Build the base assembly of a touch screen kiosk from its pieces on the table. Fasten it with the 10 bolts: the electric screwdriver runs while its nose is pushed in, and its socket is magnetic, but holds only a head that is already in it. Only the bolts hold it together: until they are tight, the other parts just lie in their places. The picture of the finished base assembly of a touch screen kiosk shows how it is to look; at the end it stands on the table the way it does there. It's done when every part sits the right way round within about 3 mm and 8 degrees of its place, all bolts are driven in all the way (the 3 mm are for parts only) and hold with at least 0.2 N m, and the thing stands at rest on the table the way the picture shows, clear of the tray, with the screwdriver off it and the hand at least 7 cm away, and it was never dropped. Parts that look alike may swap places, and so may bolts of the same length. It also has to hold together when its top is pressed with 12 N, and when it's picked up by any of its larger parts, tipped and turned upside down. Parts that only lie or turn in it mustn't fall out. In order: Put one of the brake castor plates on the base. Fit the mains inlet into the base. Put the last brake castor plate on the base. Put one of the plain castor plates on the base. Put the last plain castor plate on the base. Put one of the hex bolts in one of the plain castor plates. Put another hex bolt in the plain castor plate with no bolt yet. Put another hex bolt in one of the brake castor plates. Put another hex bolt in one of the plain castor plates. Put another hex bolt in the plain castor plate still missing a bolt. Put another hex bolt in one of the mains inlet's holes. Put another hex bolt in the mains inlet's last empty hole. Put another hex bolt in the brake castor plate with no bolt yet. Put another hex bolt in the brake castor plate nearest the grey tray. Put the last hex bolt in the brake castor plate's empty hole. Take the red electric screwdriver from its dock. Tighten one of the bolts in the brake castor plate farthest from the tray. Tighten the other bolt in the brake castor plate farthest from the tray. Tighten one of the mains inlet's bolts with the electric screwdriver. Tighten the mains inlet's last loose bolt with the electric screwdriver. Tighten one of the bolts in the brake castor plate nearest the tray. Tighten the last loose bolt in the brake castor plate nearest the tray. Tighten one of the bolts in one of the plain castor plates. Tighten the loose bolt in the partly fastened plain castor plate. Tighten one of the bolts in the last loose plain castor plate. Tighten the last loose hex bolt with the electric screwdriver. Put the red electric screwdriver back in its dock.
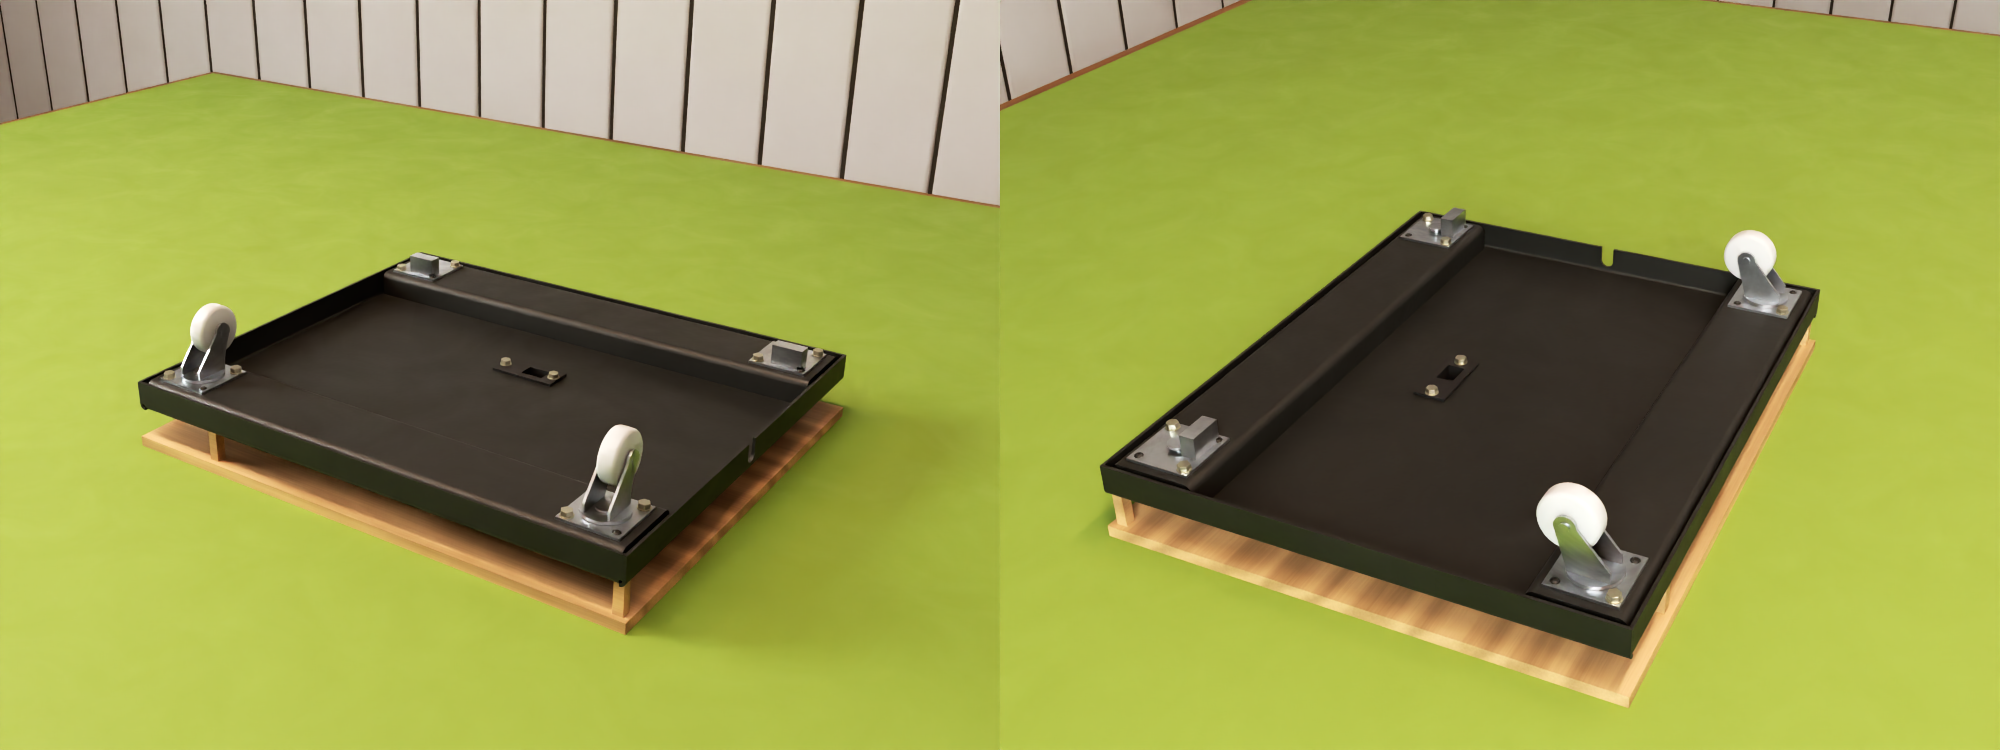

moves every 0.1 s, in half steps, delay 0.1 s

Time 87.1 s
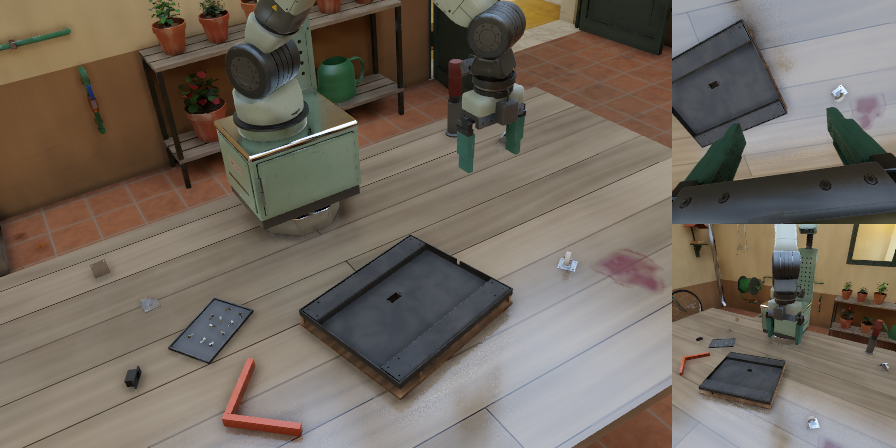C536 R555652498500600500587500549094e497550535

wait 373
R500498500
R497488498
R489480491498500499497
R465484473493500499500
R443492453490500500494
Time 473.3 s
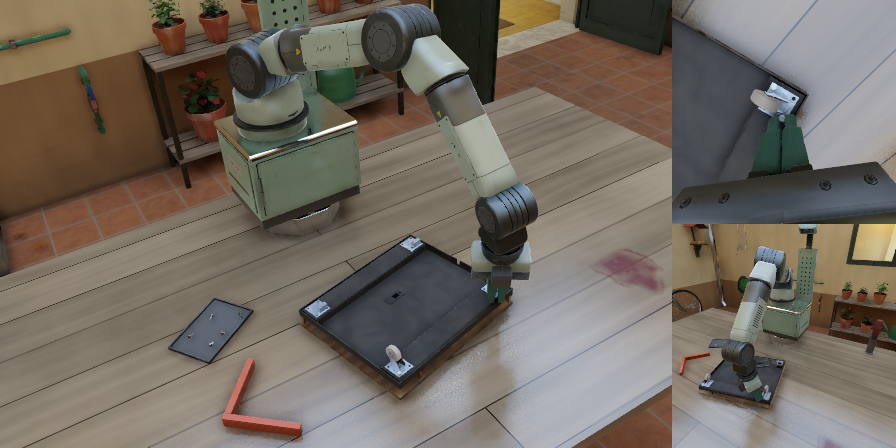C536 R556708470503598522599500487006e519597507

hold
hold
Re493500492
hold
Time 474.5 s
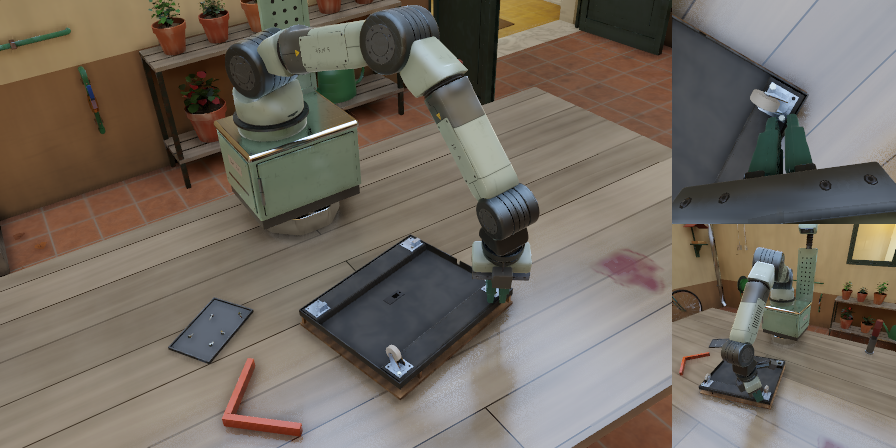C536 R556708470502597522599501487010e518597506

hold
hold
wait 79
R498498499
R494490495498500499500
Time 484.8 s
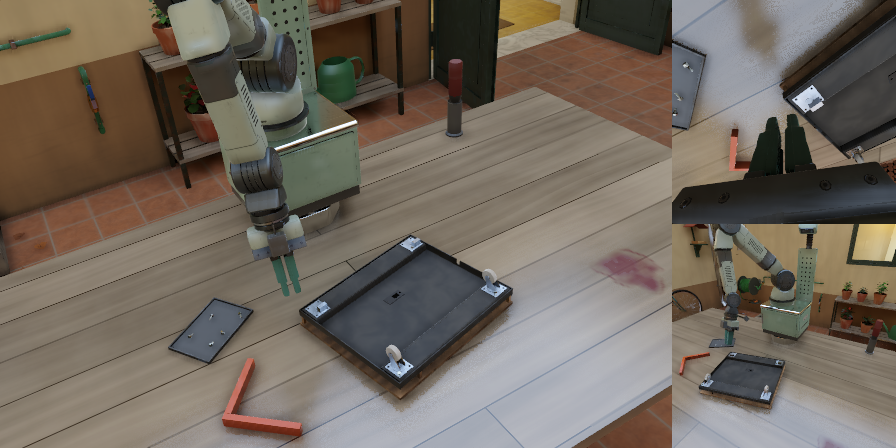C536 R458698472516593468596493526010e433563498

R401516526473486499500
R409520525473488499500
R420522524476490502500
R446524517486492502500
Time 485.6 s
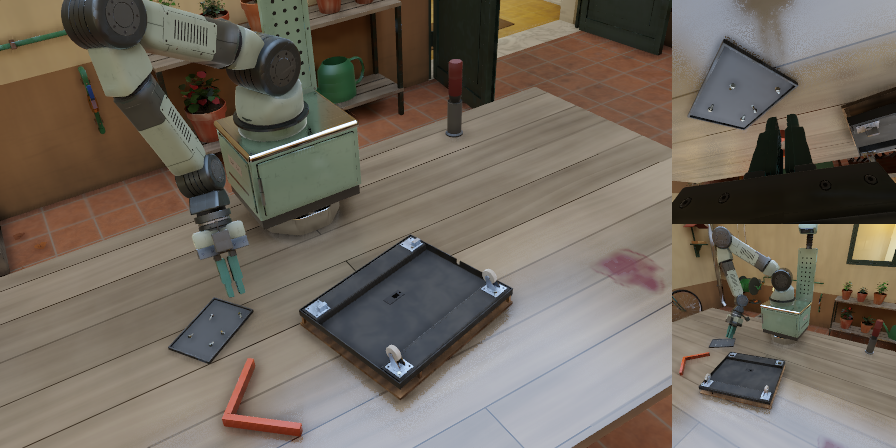C536 R435705479520584450593500538010e403577503

hold
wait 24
R500502500498500499500
R501510498492500497500
R500518497485500493500
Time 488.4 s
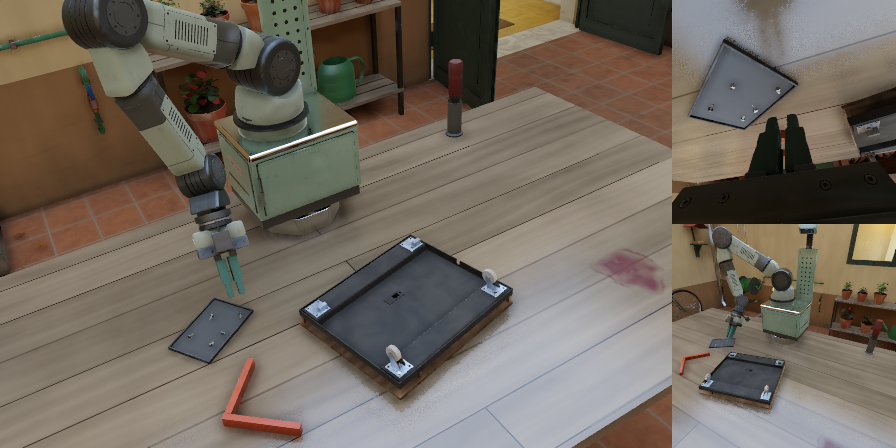C536 R435705479521583449593500538010e401578503

R500526497477498490500
R500532497471498488500
R500534497471500488500
R498532499475500490500
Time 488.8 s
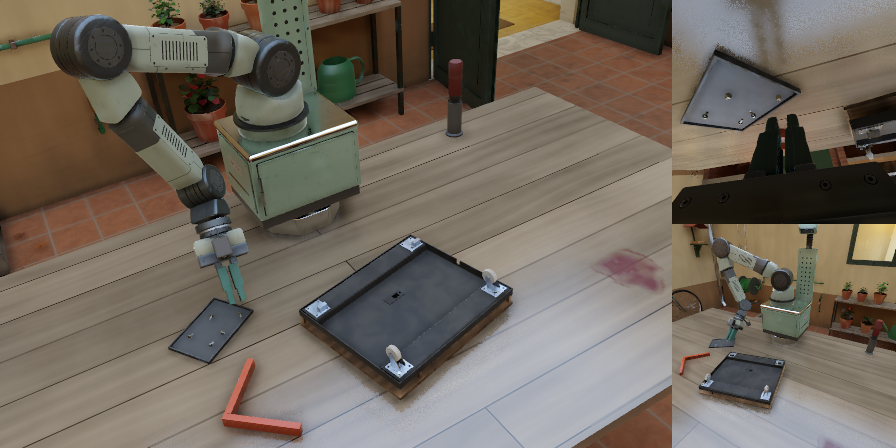C536 R435711479527572436592500538010e388597504

R500526500484500495500
R500518500
R500508500
hold
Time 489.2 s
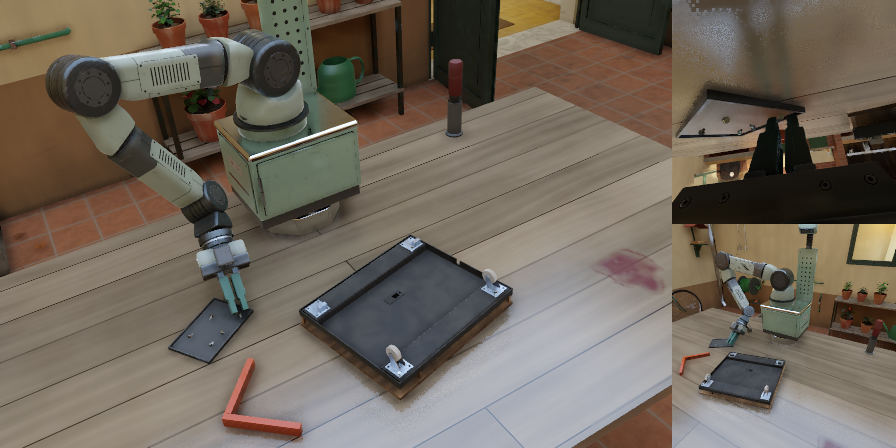C536 R435716478529564429592500538010e384605506

hold
hold
Re524496476
hold
hold
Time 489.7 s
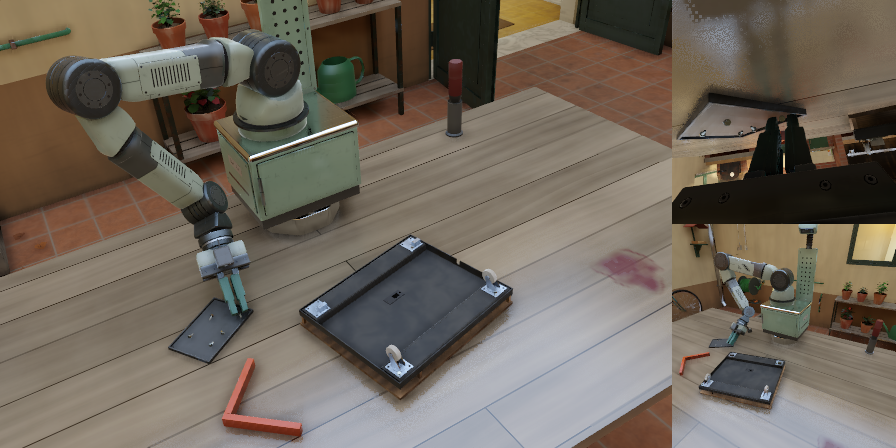C536 R435716479529564429592500539010e387605502

hold
hold
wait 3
R500502497498502499500
hold
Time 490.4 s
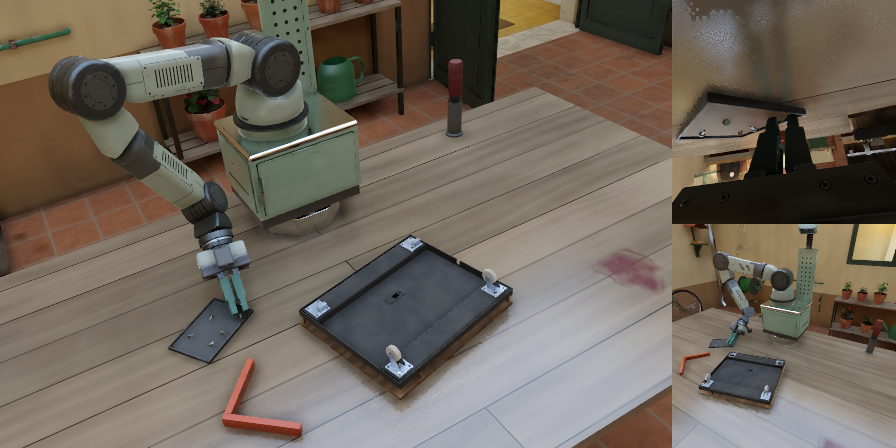C536 R435716478529564429593500538010e386605503

hold
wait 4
R500500500500500500490
hold
hold
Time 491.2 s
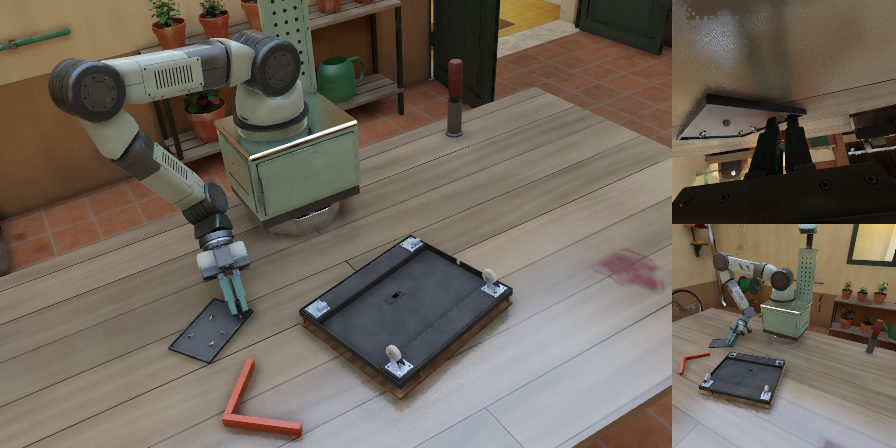C536 R435716478529563428593500537008e386606503

hold
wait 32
R503490500503500500500
R506478499504502498500
R521464493513510490500
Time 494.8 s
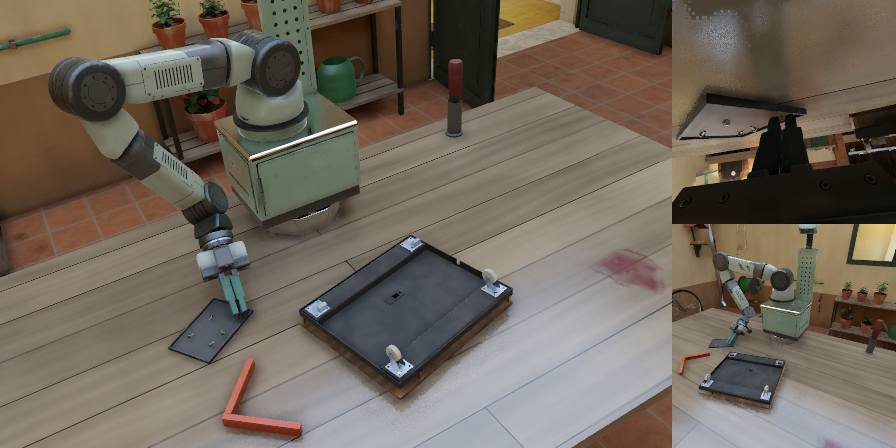C536 R435715478529564429593500537006e387602503

R537456488526518483500
R553452481537526476500
R562458480541530474500
R570464479543534475500
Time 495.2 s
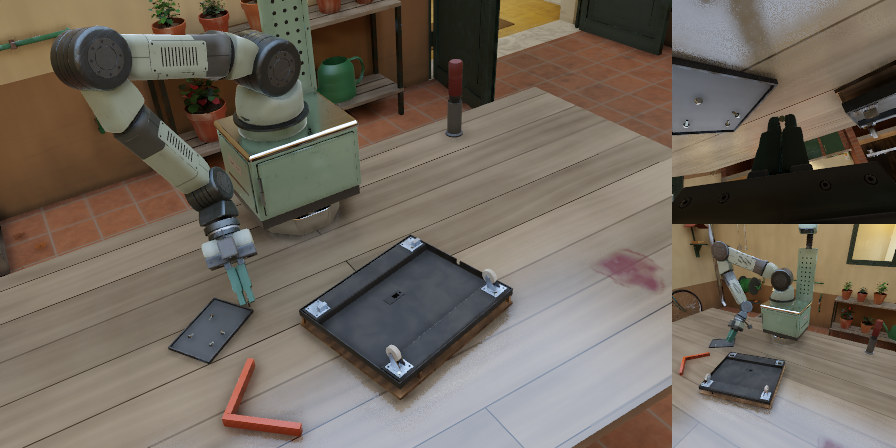C536 R444706475529574439596480521006e398585501

R569470480541534476500
R572474483543536478500
R570482489542536482500
R573486494542538485500
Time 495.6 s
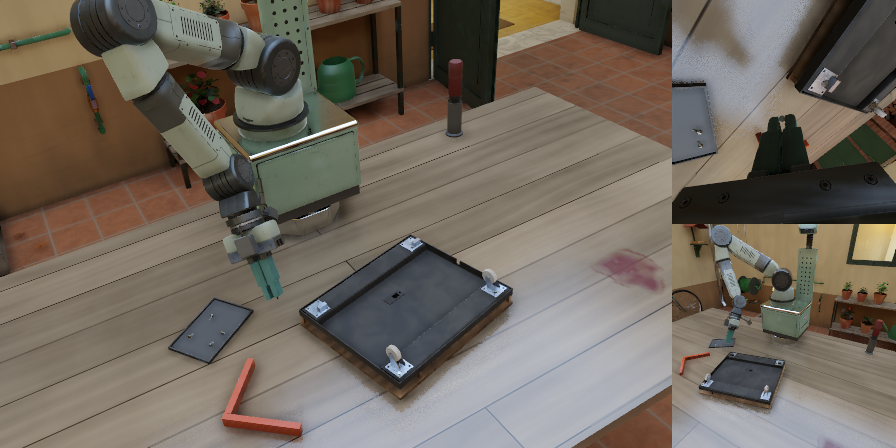C536 R459700471528585456592463487006e414573498

R572490495541540486500
R572494498543542488500
R570500504541542489500
R573506507541542494500
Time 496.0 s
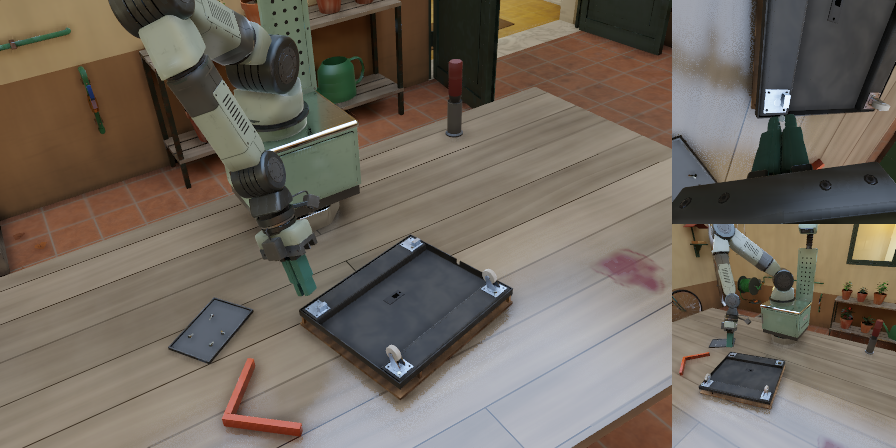C536 R474698470527593476579464449006e432567495

R578512510541542496500
R579516513540544498500
R579520516538544500500
R578528518536540503500
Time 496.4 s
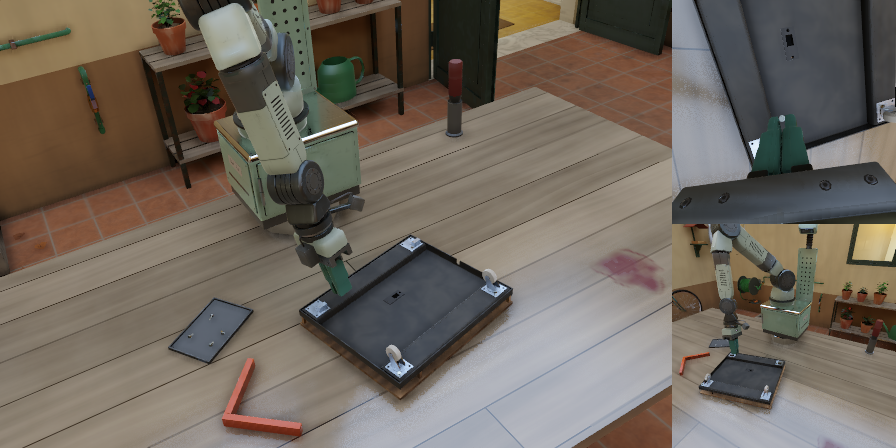C536 R490701473525597495556482419006e459567492

R574536519532534505500
R550534514520520503500
R525528507507508501500
R509518502501502498500
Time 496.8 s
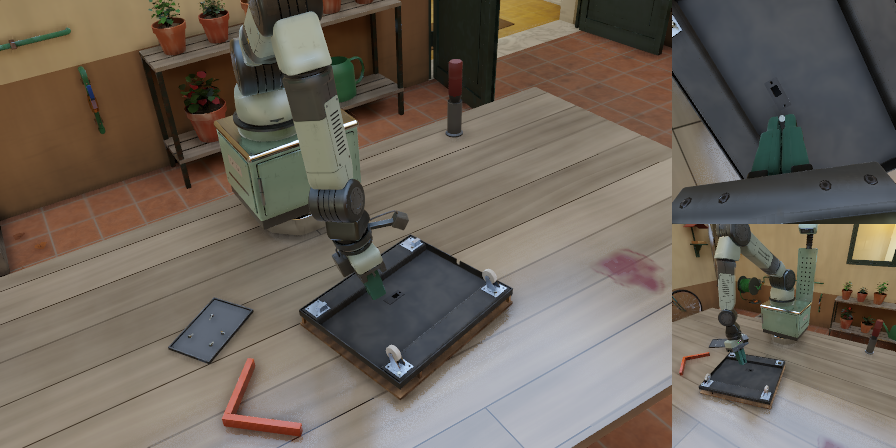C536 R503708476524597509538499408006e476574491

hold
hold
hold
hold
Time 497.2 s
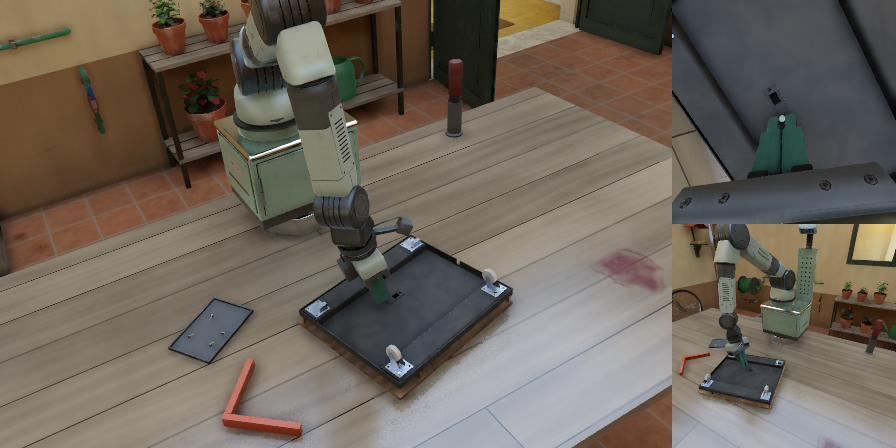C536 R504709476524597509538499408006e476574490

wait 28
R500502500
R503504500
R504506501
R504506501
R503504500
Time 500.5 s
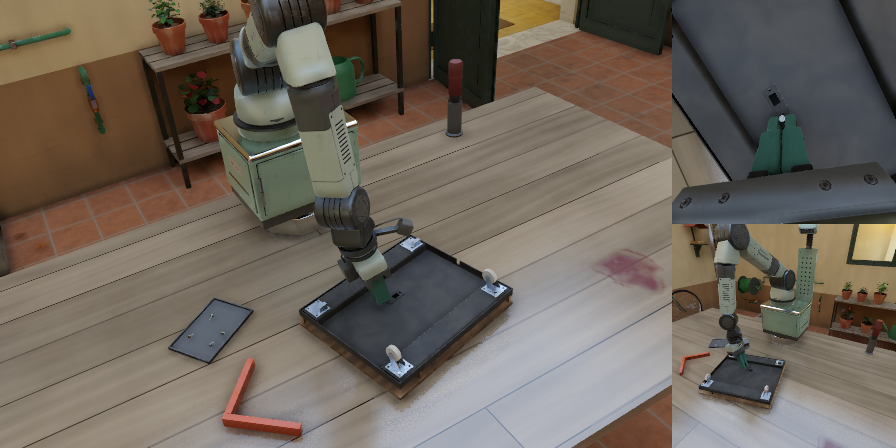C536 R504710476524597509538499408006e476575490

R503504500
R503504500
R500504500
R500504500
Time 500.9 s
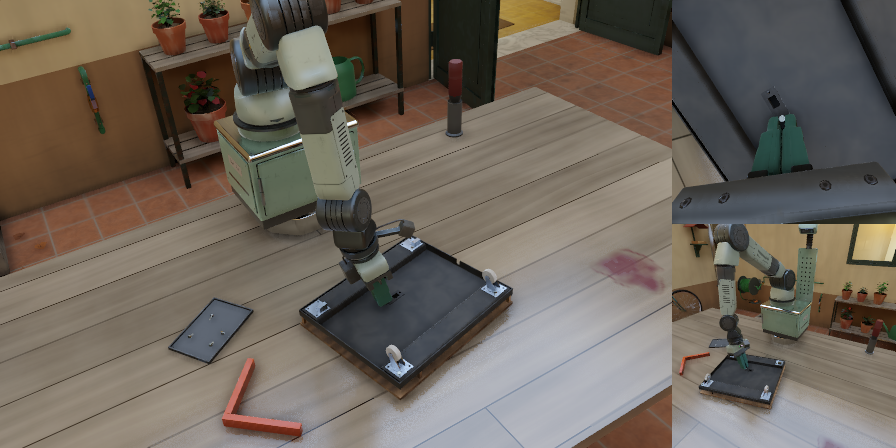C536 R505711476524597509538499408006e476576489

R500504500
R500504500
R500504500
R500504500
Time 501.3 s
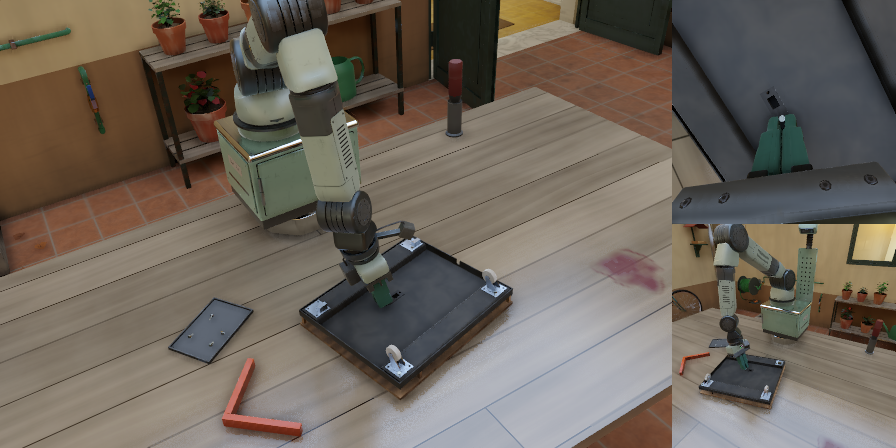C536 R505712476524597509538499408006e476577489

hold
hold
hold
hold
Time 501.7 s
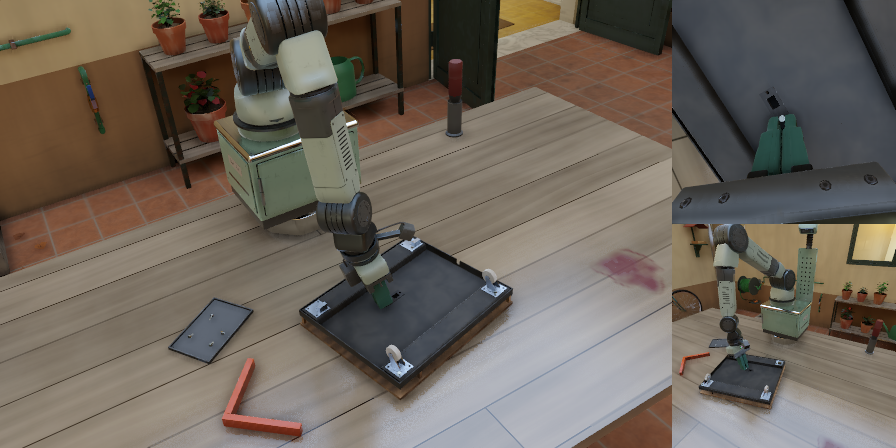C536 R505712476524597509538499408006e476577488

hold
hold
hold
R500500500502502501515
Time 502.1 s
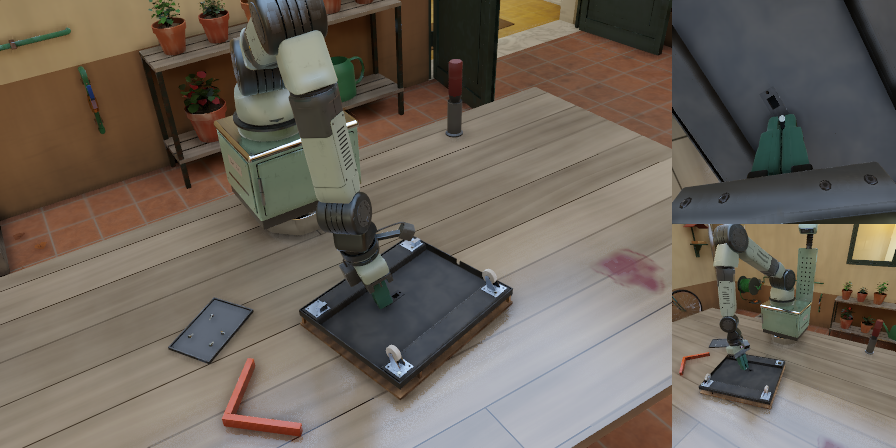C536 R505712476524597509538499408006e476577488

R500502500502502501504
R500500500500500500500
hold
hold
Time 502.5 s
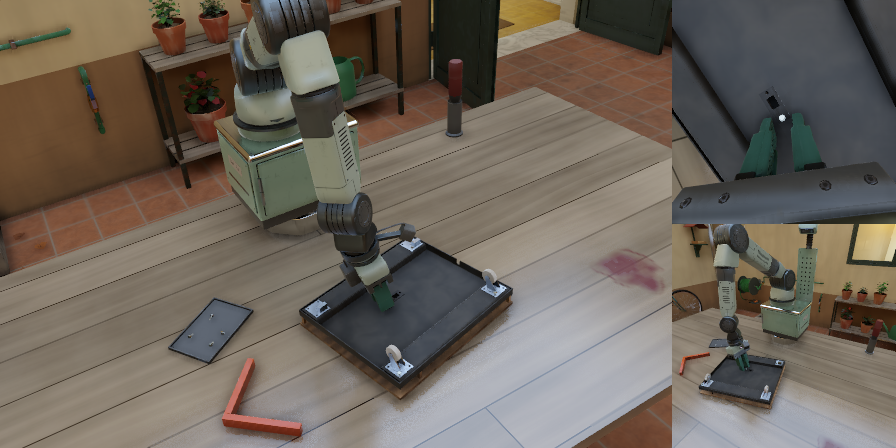C536 R505712476524597509538500407010e476577489

hold
hold
hold
hold
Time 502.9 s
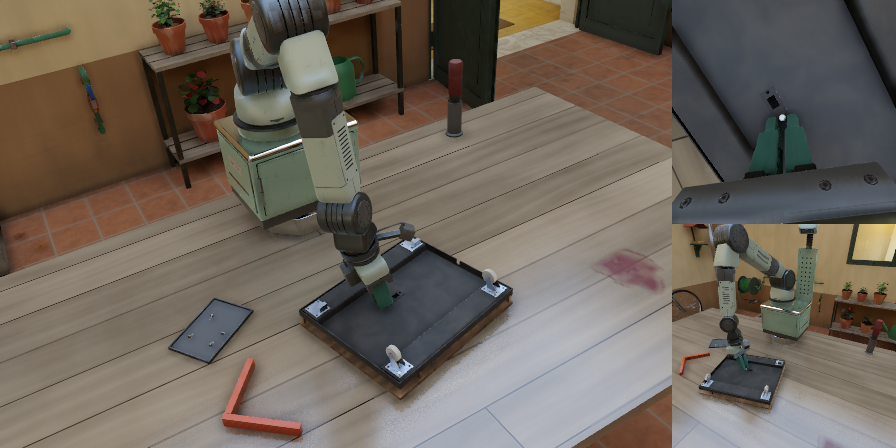C536 R505712476524597509538500407010e476577489

hold
hold
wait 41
R496496499
R490486497500504500500
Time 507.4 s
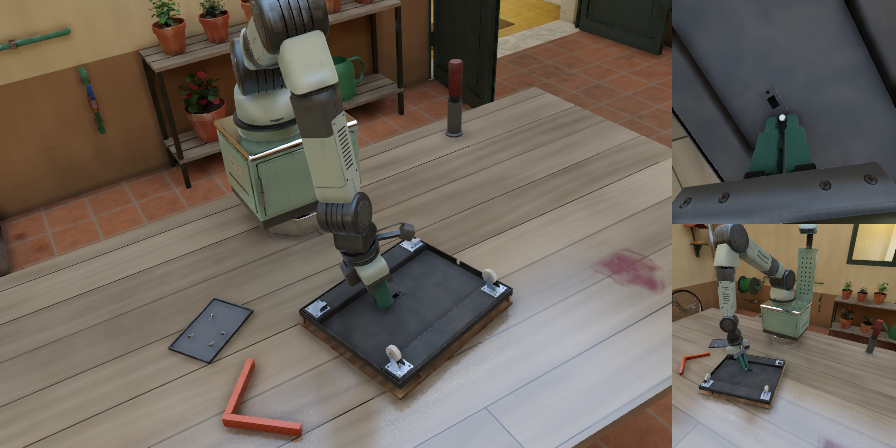C536 R505712476524597509538500407010e476577489

R475476490500516500500
R452472480499536502500
R433470473499552502500
R421472471500560500500
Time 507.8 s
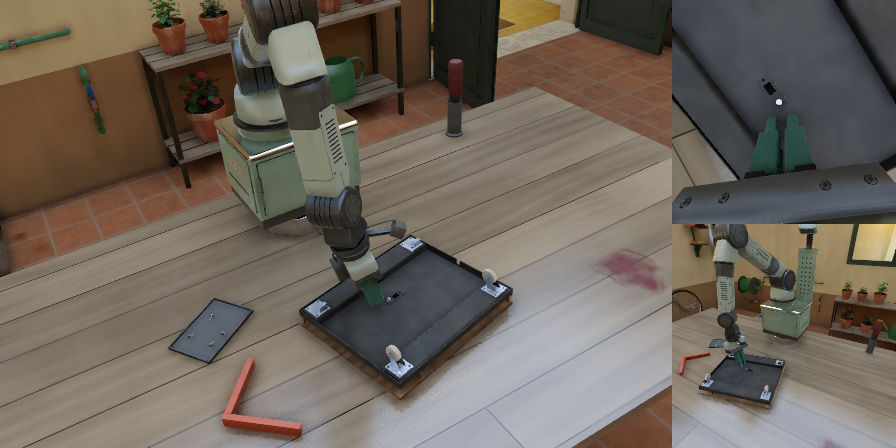C536 R497707473525597505520499402010e468571490

R420476476504562498500
R417478476510564497500
R425482479512562497500
R423486478515564497500
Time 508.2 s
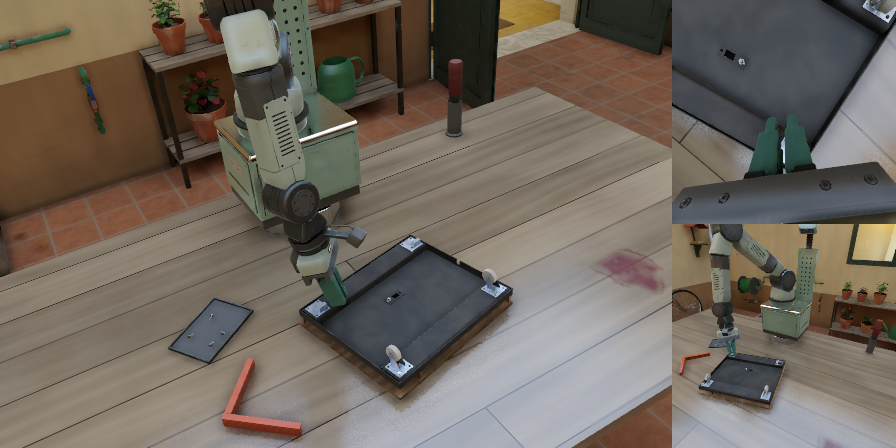C536 R480702468526596497475504403010e456567492

R422490482517562498500
R421492484520560498500
R420492488524560498500
R422494492526558500500
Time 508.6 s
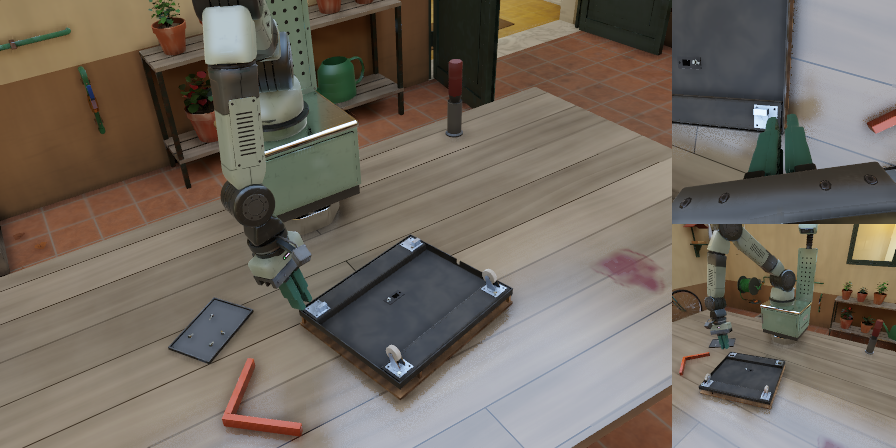C536 R464700465527596497436516425010e455567492

R421494494530558501500
R422498495532556502500
R424502496532554505500
R422506500535552507500
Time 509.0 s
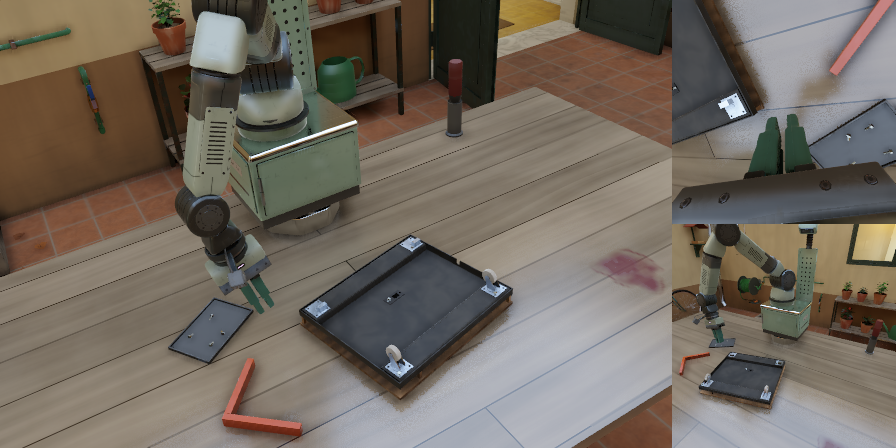C536 R447699464528596507411528463010e456572488

R418506502539552508500
R420506501540550511500
R422508505540548514500
R423508508542546515500
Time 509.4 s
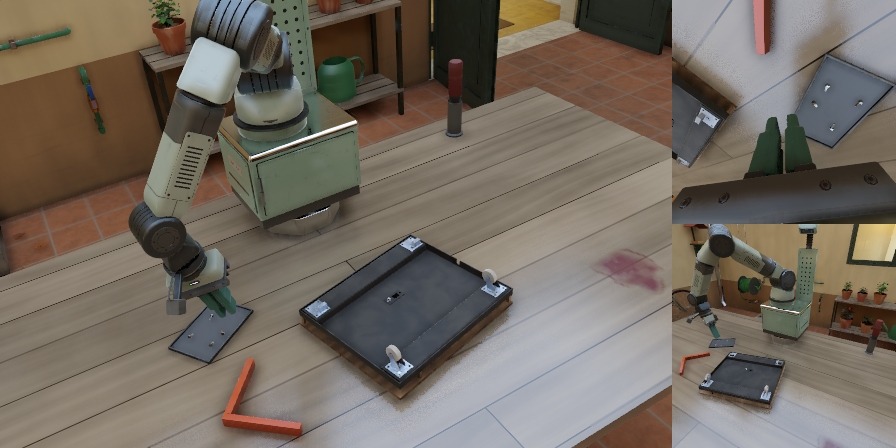C536 R430700464527593523404526506010e455584481

R423510511543546516500
R429512510541542519500
R441516510536532518500
R464518507524520511500
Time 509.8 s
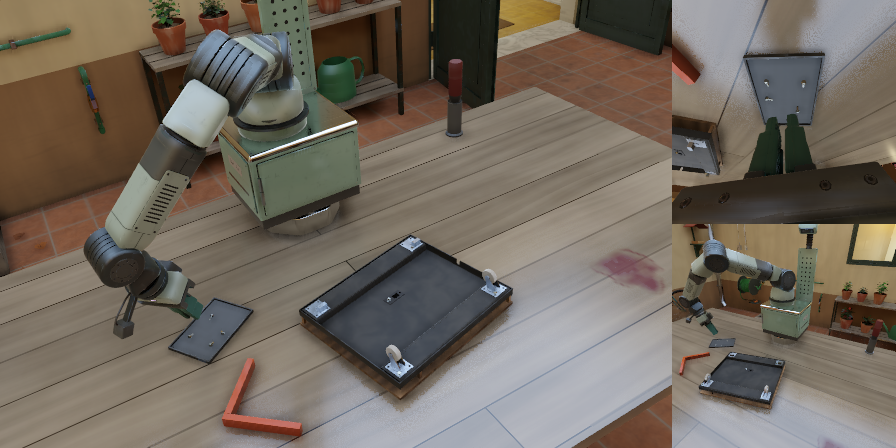C536 R415702466526587542409507542010e449600475

R483518505511510506500
R493510502503504502500
hold
hold
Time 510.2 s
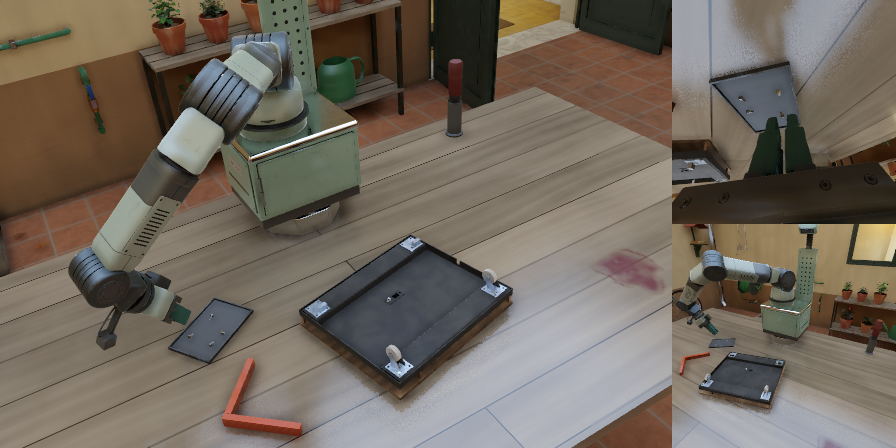C536 R411705467526584548413500549010e448604474

hold
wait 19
R502504501504500498500
R503512502511500496500
R505522504517500491500
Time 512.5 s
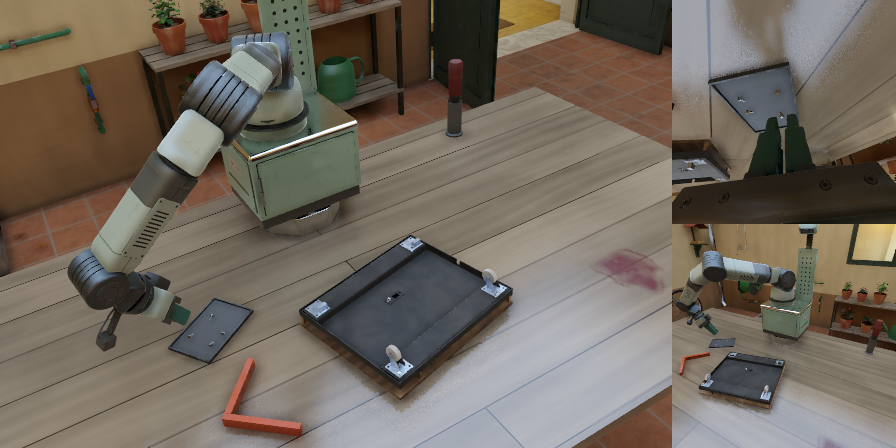C536 R411706467527582550412499548010e447606474

R505530504524500486500
R506536505527500485500
R506538505527500485500
R506532505519500489500
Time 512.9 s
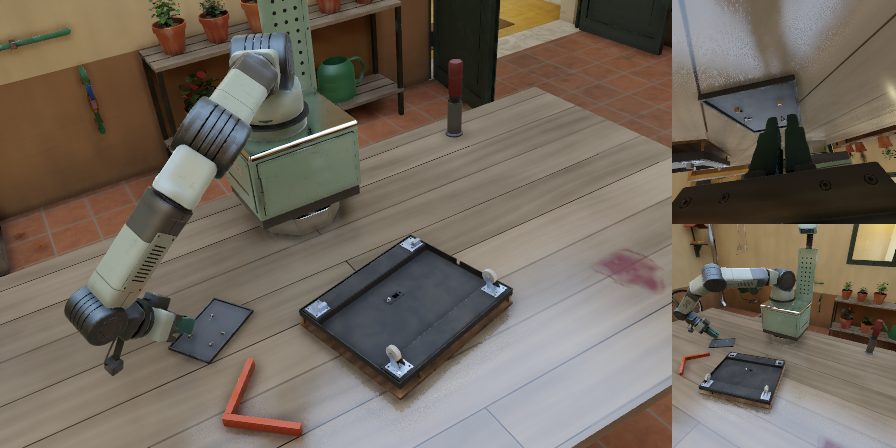C536 R412713468535568564412499548010e440622473

R503524502509500495500
R500514500
hold
R500502500500500500500
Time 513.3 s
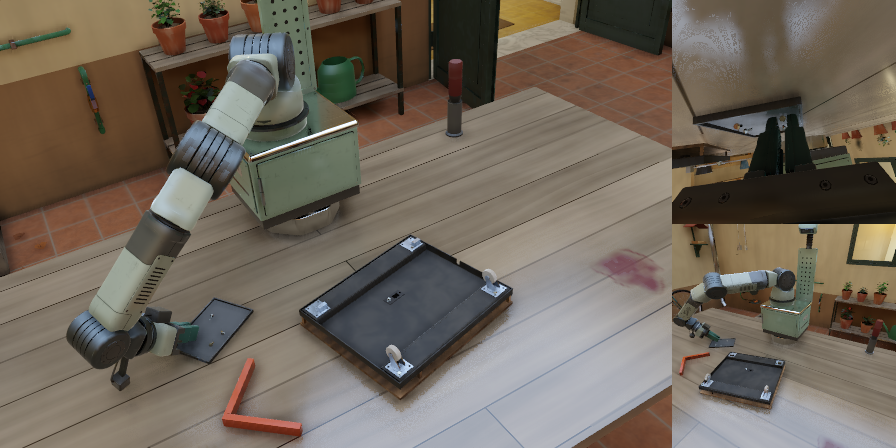C536 R413716468536564567412499548010e437627473

hold
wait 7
R502502501500500500490
hold
hold
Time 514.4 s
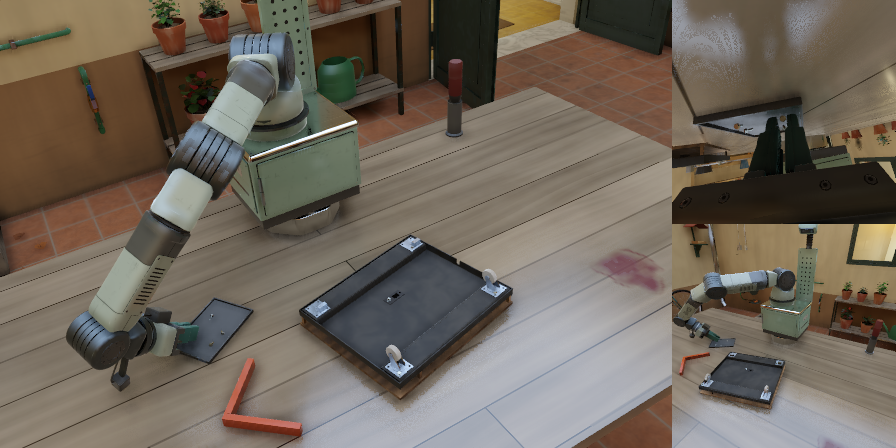C536 R413716468537564567412500548007e437628473

hold
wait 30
R500498500
R502488501497500500500
R511474499493500502500
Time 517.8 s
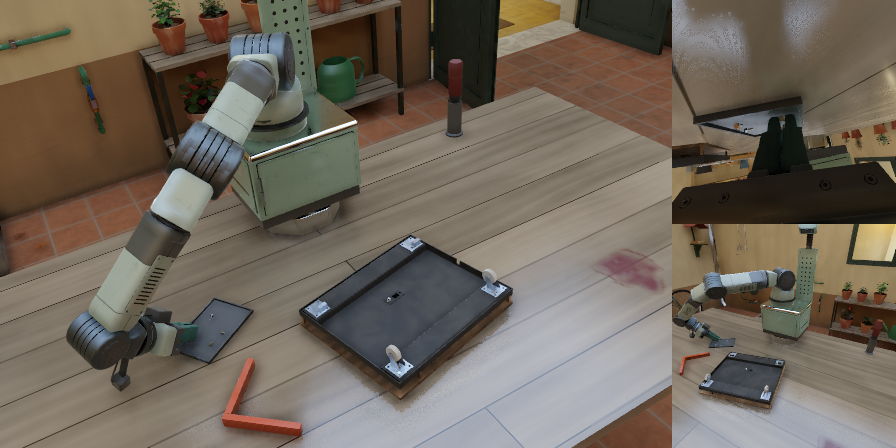C536 R413715469537565567412500548006e438626473

R539464490484498508500
R568462485472498513500
R586468484462498516500
R594474484456496517500
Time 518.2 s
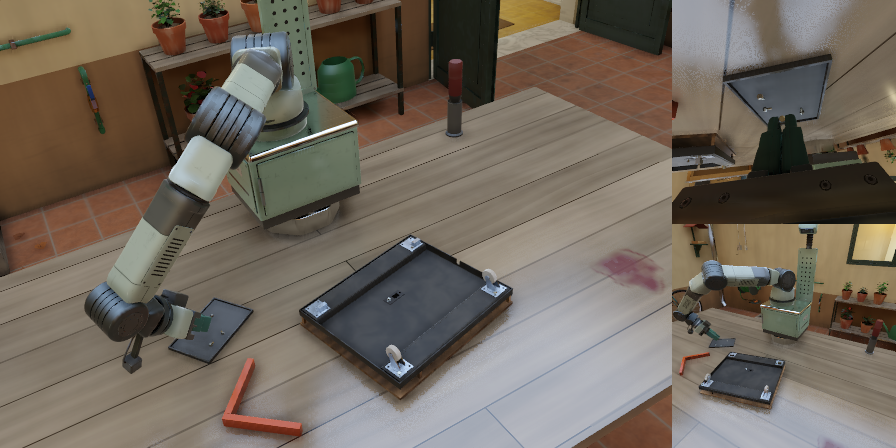C536 R425708466530579554412502547006e453607473

R602480483458496518500
R602486486461496518500
R605486493461496518500e591412556
R603486502462496516500
